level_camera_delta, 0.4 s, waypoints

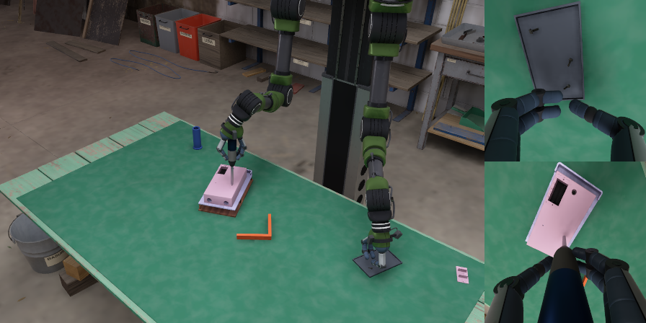R -52 1001 1564, -1 100 0, 95 0 30, 26, tips 0 -24 144, 12 19 146, -12 19 146. L 433 1187 1169, -9 99 9, 25 11 -96, 9, tips 0 14 129, 12 -12 131, -12 -13 131. Base. Camera 1231, -1 55 84, 100 1 0

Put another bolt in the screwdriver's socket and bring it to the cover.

R498500506500500499486t500520493i500482493m500483493 L501501500500500500499t500500500i500500500m500501500 B500500500
